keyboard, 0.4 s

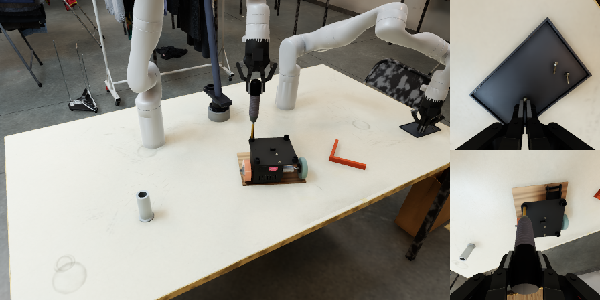R 105 482 1020, 0 94 -35, 100 -1 -2, 33. L 843 759 1226, 0 100 1, 95 0 -30, 2. Camera 787, 1 59 81, 100 -1 0

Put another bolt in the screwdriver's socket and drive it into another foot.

R> d1 r12 x10 L> a6 r16 s3 e5 x2
